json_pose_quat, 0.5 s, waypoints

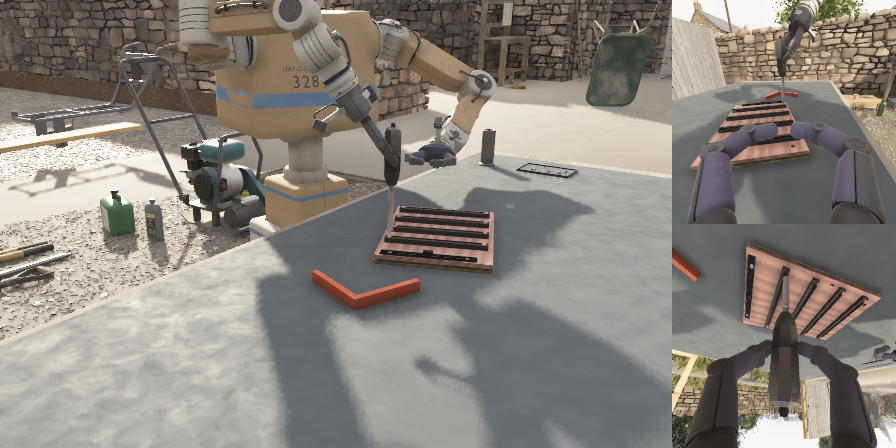R 575 -200 946, 32 46 -83, -82 57 0, 22, tips 0 -19 146, 0 20 145. L 426 49 869, 51 -86 0, -86 -51 0, 12, tips 0 15 130, 0 -14 131. Base. Camera 1397 -954 1196, -75 57 -33, 61 79 0
{"right": {"position": [0.575, -0.200, 0.946], "rotation": [0.261, -0.442, 0.847, 0.138], "gripper": 0.022, "thumb": [0.000, -0.019, 0.146], "index": [0.000, 0.020, 0.145]}, "left": {"position": [0.426, 0.049, 0.869], "rotation": [0.349, 0.614, -0.352, 0.614], "gripper": 0.012, "thumb": [0.000, 0.015, 0.130], "index": [0.000, -0.014, 0.131]}, "base": [0.000, 0.000, 0.000]}

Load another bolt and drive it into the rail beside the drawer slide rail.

{"right": {"position": [0.575, -0.204, 0.942], "gripper": 0.007, "thumb": [0.000, 0.013, 0.129], "index": [0.000, -0.025, 0.117]}, "left": {"position": [0.427, 0.049, 0.869]}}
